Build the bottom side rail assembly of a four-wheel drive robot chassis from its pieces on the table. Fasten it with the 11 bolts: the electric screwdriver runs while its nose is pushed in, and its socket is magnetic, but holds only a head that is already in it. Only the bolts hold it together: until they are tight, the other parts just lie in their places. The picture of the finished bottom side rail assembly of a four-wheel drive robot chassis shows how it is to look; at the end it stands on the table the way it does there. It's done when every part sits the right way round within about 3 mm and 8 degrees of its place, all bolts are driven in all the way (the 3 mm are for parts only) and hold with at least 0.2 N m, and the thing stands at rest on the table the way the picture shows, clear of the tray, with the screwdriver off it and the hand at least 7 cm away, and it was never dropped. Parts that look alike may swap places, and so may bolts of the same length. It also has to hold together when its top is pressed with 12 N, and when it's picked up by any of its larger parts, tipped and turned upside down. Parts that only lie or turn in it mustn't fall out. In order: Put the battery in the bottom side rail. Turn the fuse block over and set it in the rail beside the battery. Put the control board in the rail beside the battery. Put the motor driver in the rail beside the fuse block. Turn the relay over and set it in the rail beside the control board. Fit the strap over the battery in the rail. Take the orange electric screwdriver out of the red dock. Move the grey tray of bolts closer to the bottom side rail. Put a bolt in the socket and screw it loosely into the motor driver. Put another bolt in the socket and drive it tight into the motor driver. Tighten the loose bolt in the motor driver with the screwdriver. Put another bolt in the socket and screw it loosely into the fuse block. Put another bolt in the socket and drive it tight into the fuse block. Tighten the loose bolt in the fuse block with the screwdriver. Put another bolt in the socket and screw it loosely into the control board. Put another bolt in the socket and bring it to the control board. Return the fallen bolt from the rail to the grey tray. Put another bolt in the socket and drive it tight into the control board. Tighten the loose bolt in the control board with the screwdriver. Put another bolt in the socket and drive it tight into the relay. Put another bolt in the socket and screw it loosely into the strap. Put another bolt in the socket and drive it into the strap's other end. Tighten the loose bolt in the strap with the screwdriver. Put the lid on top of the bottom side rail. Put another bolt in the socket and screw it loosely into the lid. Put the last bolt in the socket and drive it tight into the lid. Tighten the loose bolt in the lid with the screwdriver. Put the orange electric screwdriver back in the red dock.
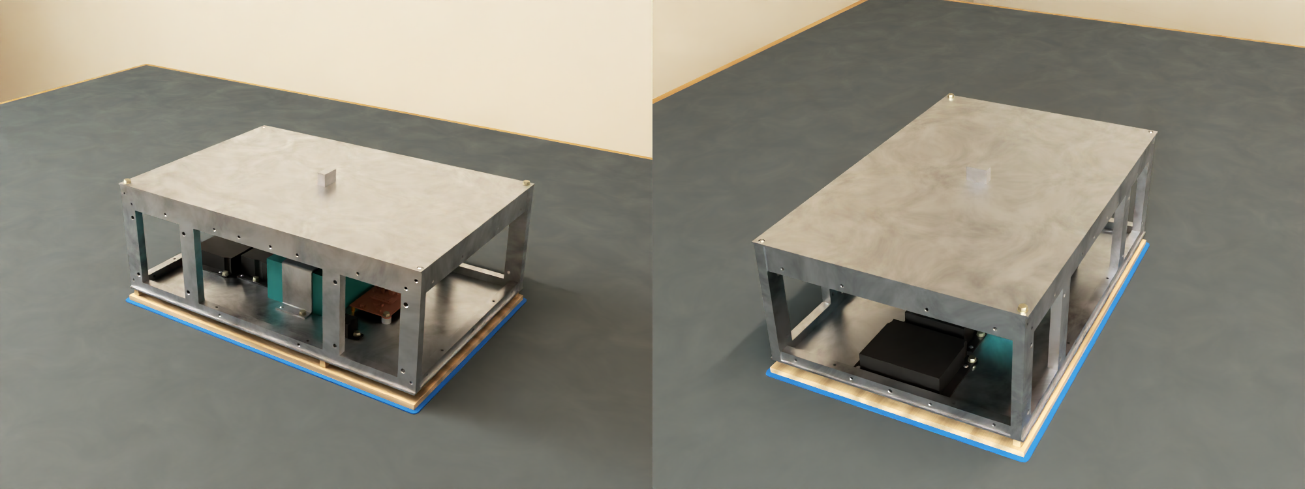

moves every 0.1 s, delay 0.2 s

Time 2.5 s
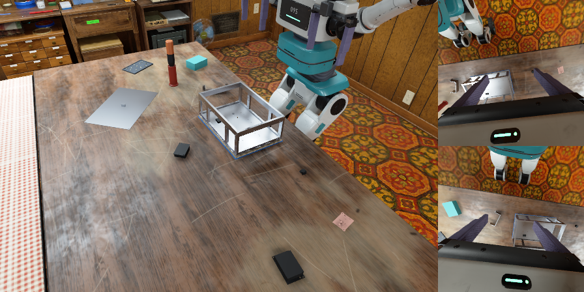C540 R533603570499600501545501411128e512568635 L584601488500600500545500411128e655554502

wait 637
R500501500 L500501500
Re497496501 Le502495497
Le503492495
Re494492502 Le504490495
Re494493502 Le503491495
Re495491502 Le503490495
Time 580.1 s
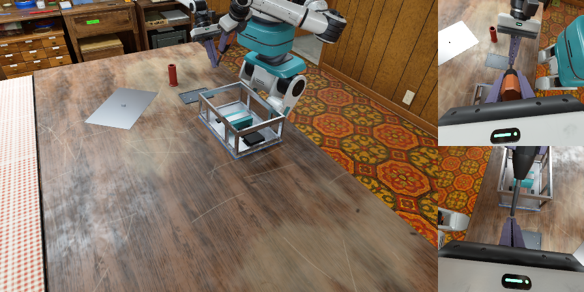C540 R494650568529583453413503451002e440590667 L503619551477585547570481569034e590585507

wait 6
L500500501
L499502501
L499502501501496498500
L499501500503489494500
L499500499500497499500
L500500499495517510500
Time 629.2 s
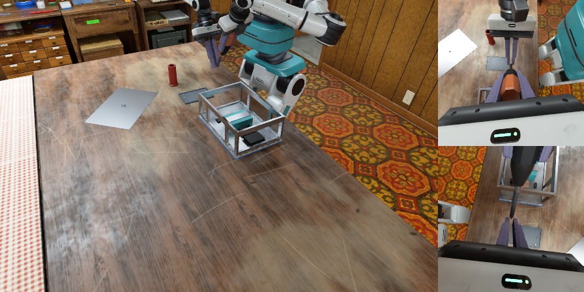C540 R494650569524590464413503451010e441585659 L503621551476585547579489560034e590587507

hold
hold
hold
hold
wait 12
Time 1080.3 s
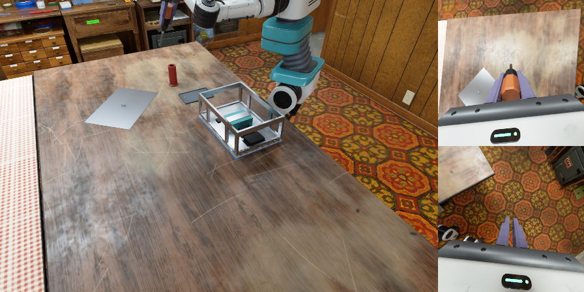C540 R525631753474595515521491597010e616579758 L435616612466591521576514563034e486581533

R488500493500497500500 L501499485500498500500 B501500524
R488499492500497500500 L502499484500497500500 B502500530
R488499492500497500500e488495498 L503499485500497500500 B503500536
R488500493500498500500 L504499485500497500500e510500491 B503500542
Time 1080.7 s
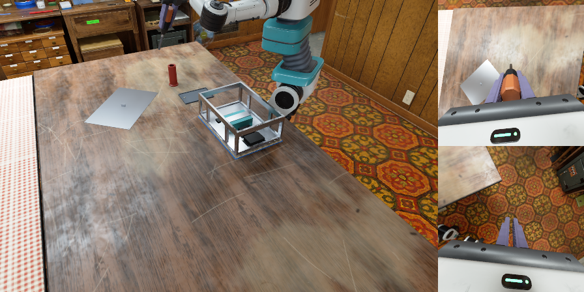C540 R514631747473595512512491599010e606578759 L436616598464591518571514569034e493582525

R489500492500498500500 L504498485500497500500 B503500548
R490499491500497501500 L504498486500497500500 B503500553
R491500492500497501500 L505500487500498500500 B503500558
R492500492500498500500 L505499488500498500500 B503500562
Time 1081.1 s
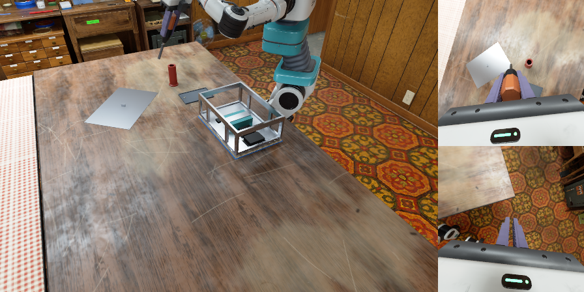C540 R489631729471595507492491599010e575577759 L443616568461591510555514582034e515582507

R493500491500498500500 L506498489500498500500 B503500567
R494500491500498500500 L506498490500498500500 B504501571
R495500492500498500500 L506499491500498500500 B504501574
R495500493500498501500 L505499492500498500500 B504500577
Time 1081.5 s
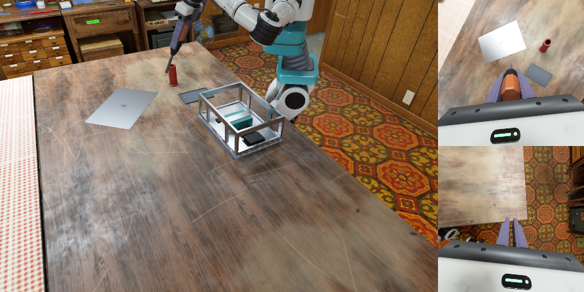C540 R469631707470595500473491596010e552576754 L457616540460591502537514592034e535583496

R497500494500498501500 L506499494 B504500579
R498499495 L506498496500499500500 B504500581
R498499495500499500500 L504499497500499500500 B504500583
R498500495 L504499497500499500500 B504500585
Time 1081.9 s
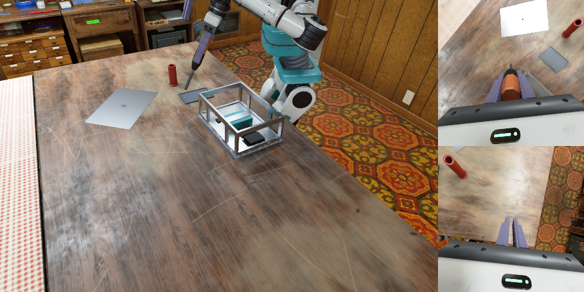C540 R450631673471595493449491585010e519576740 L481616509460591492513514598034e568583487

R500500497 L504498497500499500500 B505501585
R500500498 B505501584
B504500584
R500500501 L499499501 B504500583
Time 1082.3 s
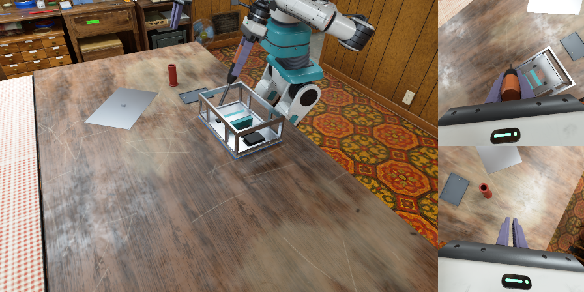C540 R439631629475595485426491566010e483576710 L518616482465591480483514597034e612583487

R500499503 L499498502 B504500581
R500499504 L497499502 B504500579
R500500504 L496499501500501500500 B504500577
R499500505500501501500 L495499501 B504501574
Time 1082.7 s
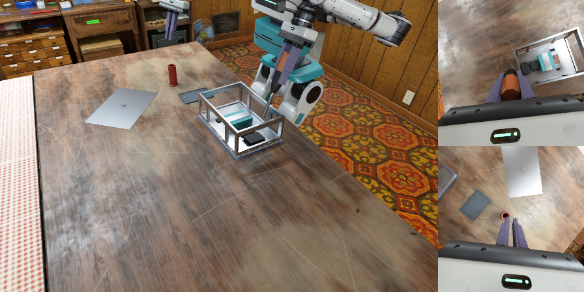C540 R440631593479595479412491546010e463576682 L553616469471591472459514590034e642583497

R499500506 L494499501500501500500 B504501570
R498499507500502500500 L493499501 B504500566
R496499508 L491498502500502500500 B503500562
R495500509500502500500 L489498501 B503500558
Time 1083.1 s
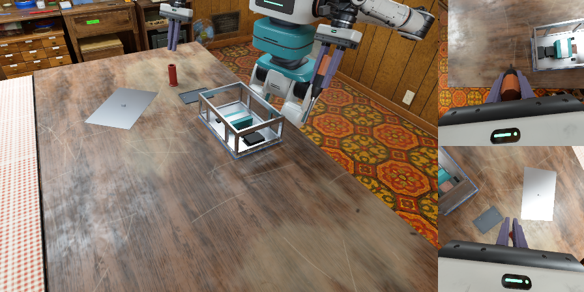C540 R447631567483595476405490529010e454576662 L580616465476592468444514582034e660583507

R496500510500502500500 L489498500499502500500 B503500553
R495500510500502500500 L488499499499503500500 B503500547
R494500511499502500500 L487498499500503500500 B502500541
R493500512499503500500 L487498499500502500500 B501500535
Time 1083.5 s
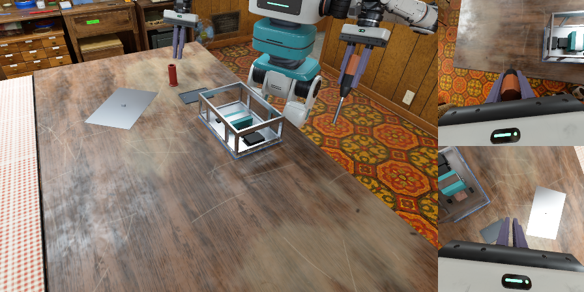C540 R456631546487595473402490515010e447577637 L603616466481591464432514572034e679583522

R493500512500503500500 L486499499500502500500 B501500529
R493500512500503500500 L485499498500503500500 B501500523
R492500512500503500500 L485499497500503500500 B501500517
R492500512500502500500 L485498497500503500500 B501500510
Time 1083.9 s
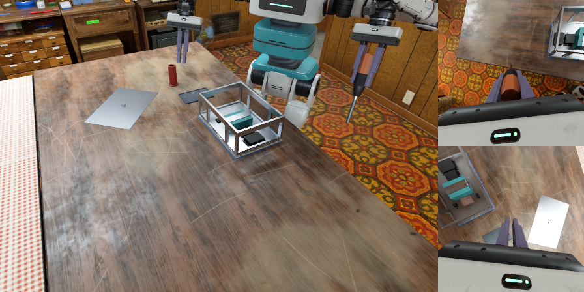C540 R460631539488595472401490510010e445578629 L611616467483592463428514568034e683582527

R492500513500502500500 L484498498499503500500
R492500512500503500500 L485499498499503500500
R494500509 L488499499500502500500
R497500505 L494498499
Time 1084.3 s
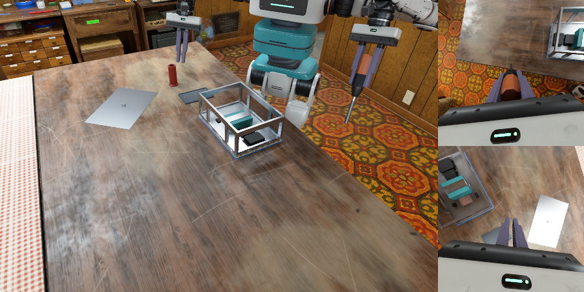C540 R458631542487595472401490511010e444578631 L607616466482591463430514570034e682582525

R499500503501501499500 L497498500
hold
R499500500500500500500
hold
